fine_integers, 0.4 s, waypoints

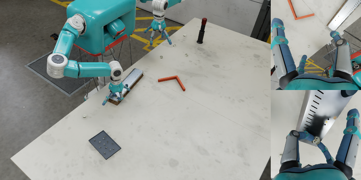R 396 -315 39, 0 -1 -100, 98 -20 0, 18, tips 0 -16 111, 91 0 113, 0 15 111, -93 0 112. L 413 40 268, 0 0 -100, -3 -100 0, 94, tips 0 56 127, 92 0 112, 0 -51 128, -92 0 112. Base. Camera 1112 -1037 1091, -45 56 -70, 78 63 0
39588,-31537,3854,24277,19907,-105,1777,0,-1572,11119,9085,0,11261,0,1545,11113,-9296,0,11151,41278,3961,26810,-31386,476,-1,9369,0,5638,12711,9222,0,11168,0,-5071,12809,-9222,0,11168,0,0,0

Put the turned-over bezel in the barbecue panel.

39570,-31512,3914,24276,19903,-106,2110,0,-1719,11133,9094,0,11252,0,1695,11118,-9325,0,11150,39714,11902,22922,-31366,1637,-7,2932,0,2620,12023,8365,0,11779,0,-1287,11600,-8365,0,11780,0,0,0
